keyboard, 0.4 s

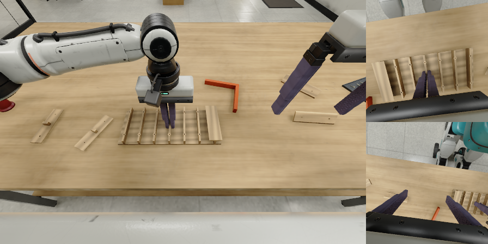R 270 239 207, 0 100 0, -100 0 0, 128. L -41 387 268, 0 100 0, -100 0 0, 5. Base. Camera 407, 0 82 58, 100 0 0

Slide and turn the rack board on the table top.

L> f1 s1 z21
